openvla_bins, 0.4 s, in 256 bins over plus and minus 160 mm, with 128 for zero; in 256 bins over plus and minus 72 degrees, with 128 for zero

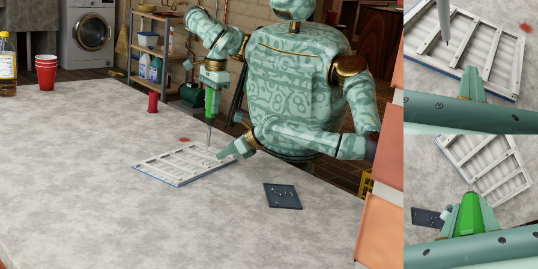R 31 -82 1541, -8 93 35, -45 -35 82, 31. L 61 67 1623, -75 41 52, 45 -27 85, 0. Base. Camera 1415, 9 -94 -34

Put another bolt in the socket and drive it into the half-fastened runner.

87 156 112 126 138 132 48 123 137 130 128 126 127 0 128 128 128
